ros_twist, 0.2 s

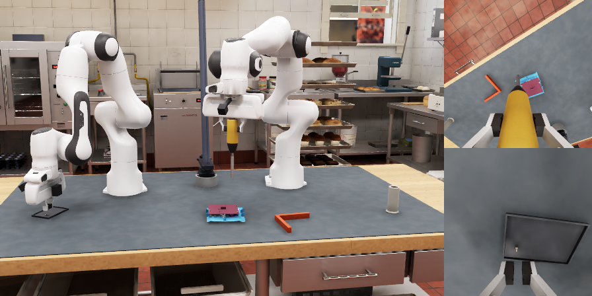R 343 -626 41, -1 0 -100, -93 37 1, 10. L 589 15 356, 5 -3 -100, -50 -87 0, 37. Camera 2123 -259 612, -97 15 -20, 15 99 0

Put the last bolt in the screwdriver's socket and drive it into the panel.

right_twist: {linear: {x: 0.005, y: -0.001, z: -0.027}, angular: {x: 0.00, y: 0.00, z: 0.00}}
right_gripper: {position: 0.010}
left_twist: {linear: {x: 0.000, y: 0.000, z: 0.000}, angular: {x: 0.00, y: 0.00, z: 0.00}}
left_gripper: {position: 0.027}
